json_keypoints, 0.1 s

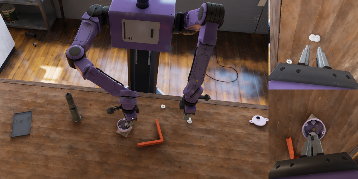R 538 -3 829, 0 1 -100, -86 -50 -1, 9. L 449 282 817, 0 0 -100, 99 16 0, 24. Base. Camera 1179 113 1923, -61 -9 -79, -14 99 0
{"right": {"points": [537.9, -3.6, 949.2, 550.8, 4.5, 829.3, 525.9, -10.0, 829.1]}, "left": {"points": [449.2, 282.4, 936.6, 470.5, 286.0, 816.5, 427.2, 278.8, 816.6]}, "base": [0.0, 0.0, 0.000]}

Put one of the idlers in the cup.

{"right": {"points": [538.0, -2.5, 947.9, 549.7, 4.9, 827.9, 527.0, -8.3, 827.8]}, "left": {"points": [448.9, 282.4, 936.6, 470.5, 286.0, 816.6, 427.2, 278.8, 816.6]}}
